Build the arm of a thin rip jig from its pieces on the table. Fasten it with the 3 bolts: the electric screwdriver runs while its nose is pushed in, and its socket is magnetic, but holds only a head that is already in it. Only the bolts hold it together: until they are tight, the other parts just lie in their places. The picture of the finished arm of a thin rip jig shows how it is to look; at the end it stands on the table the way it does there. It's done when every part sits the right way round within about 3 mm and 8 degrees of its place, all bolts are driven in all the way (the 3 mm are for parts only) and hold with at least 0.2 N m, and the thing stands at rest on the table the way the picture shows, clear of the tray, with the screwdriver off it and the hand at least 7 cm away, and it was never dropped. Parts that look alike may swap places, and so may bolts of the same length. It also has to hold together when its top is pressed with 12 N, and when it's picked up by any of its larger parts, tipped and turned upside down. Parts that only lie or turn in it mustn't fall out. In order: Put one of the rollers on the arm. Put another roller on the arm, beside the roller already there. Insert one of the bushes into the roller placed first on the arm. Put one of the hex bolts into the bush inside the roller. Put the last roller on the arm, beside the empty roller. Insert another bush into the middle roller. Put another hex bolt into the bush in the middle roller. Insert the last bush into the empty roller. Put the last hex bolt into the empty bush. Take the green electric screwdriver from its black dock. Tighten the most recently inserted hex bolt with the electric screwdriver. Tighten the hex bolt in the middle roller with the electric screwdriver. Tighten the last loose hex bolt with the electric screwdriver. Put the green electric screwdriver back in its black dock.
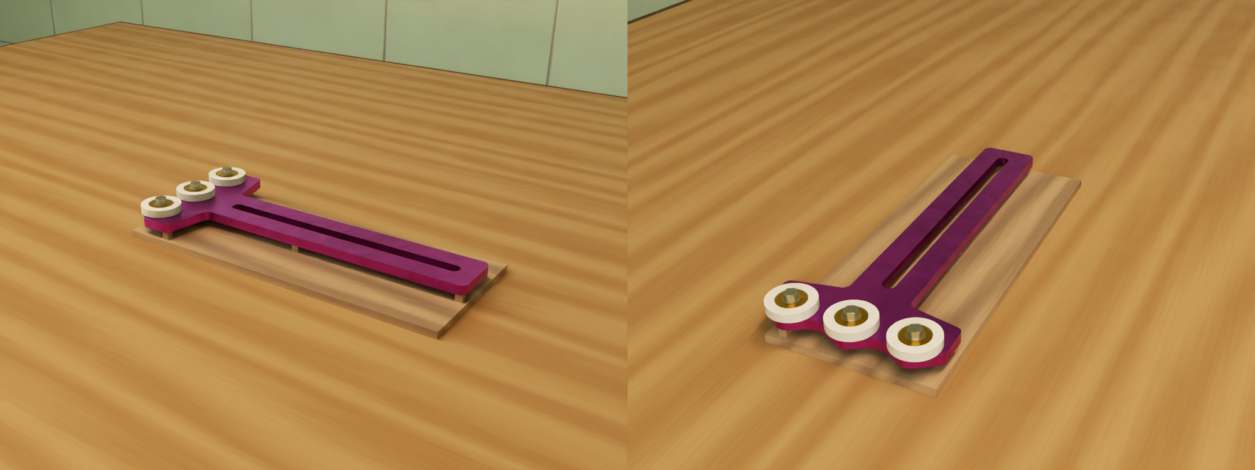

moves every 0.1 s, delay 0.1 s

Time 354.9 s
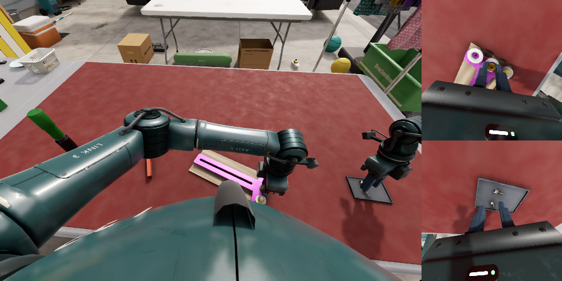C552 R625634306508597477595500532030e631543254 L543635305500600500483500402018e468571306

L500502500
L500502500
hold
hold
hold
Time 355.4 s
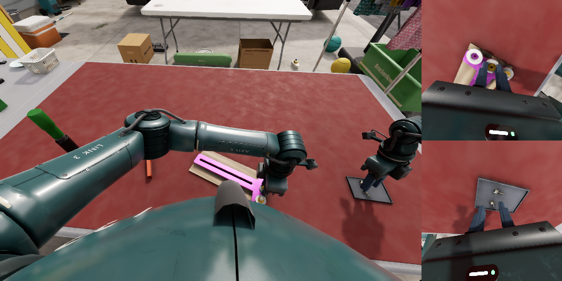C552 R625634306508597477595500532030e631543254 L543636305500600500483500402018e468571306

hold
hold
hold
hold
hold
hold
hold
hold
hold
hold
hold
hold
hold
hold
hold
hold
L499501500
L499502500
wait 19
L499500500
hold
L500500501500500500514
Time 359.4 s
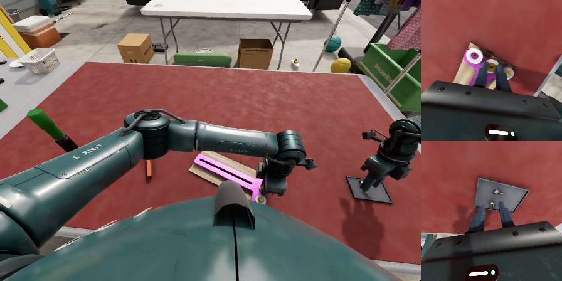C552 R625634306508597477595500532030e631543254 L543636305500600500483500402018e468571306

L500500501500500500506
L500500500
hold
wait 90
R500500500500500500485
R500505500
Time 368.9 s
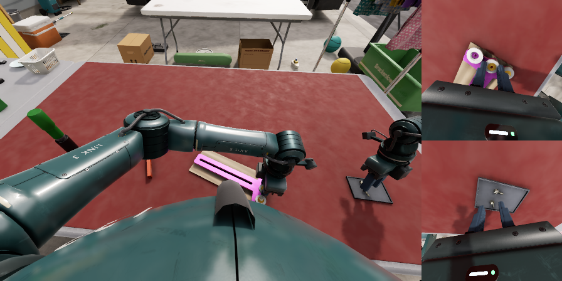C552 R625634306508597477595500532030e631543254 L543636305500600500483500402024e467571306

R500512500
R500514500e497502508
R501512501
R501508501
R500505500
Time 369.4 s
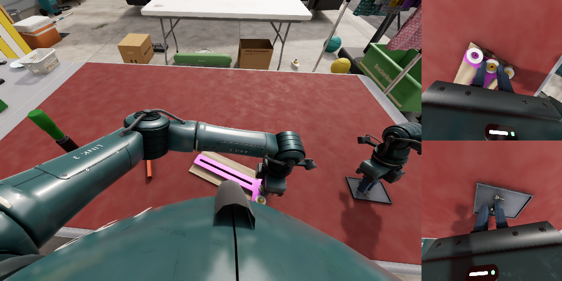C552 R626641306508597477595500532015e630545256 L543636305500600500483500402024e468571306

R500502500
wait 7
R500500500
hold
R500500500500501500485
hold
hold
